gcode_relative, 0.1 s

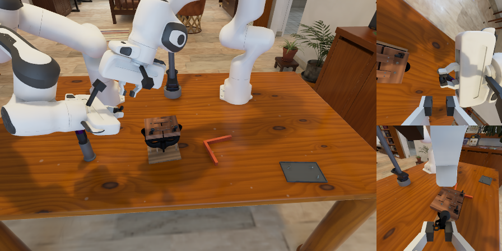R 515 -182 247, -54 77 -33, 82 57 0, 15. L 495 -140 308, 28 -38 -88, 43 -77 47, 20. Camera 1118 3 669, -78 6 -63, 7 100 1

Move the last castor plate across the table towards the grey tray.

T1 G91 G1 X0.0 Y0.0 Z0.0 A0.0 B0.0 C0.0 S11.8
T2 G91 G1 X1.6 Y-2.3 Z-4.1 A-1.3 B0.3 C1.3 S19.8
